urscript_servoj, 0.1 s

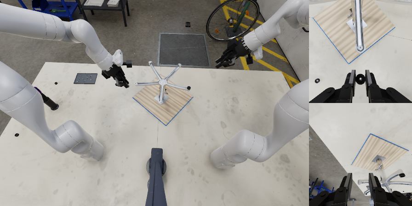R joints -24 16 -9 100 -30 67 103, 479 -299 1041, 13 48 -87, -97 26 0, 30. L joints -46 21 -66 120 -2 44 62, 373 182 973, 3 -37 -93, -98 -20 5, 17. Camera -93 4 1570, 51 3 -86, 6 -100 0
servoj([-0.4247, 0.2877, -0.1590, 1.7519, -0.5160, 1.1682, 1.8032]) # right
rq_move(164) # right
servoj([-0.8096, 0.3628, -1.1546, 2.0868, -0.0346, 0.7607, 1.0810]) # left
rq_move(203) # left

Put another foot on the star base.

servoj([-0.4253, 0.2889, -0.1579, 1.7480, -0.5145, 1.1684, 1.8023]) # right
servoj([-0.9277, 0.3473, -1.2876, 2.1209, -0.1317, 0.6777, 1.1107]) # left
rq_move(255) # left
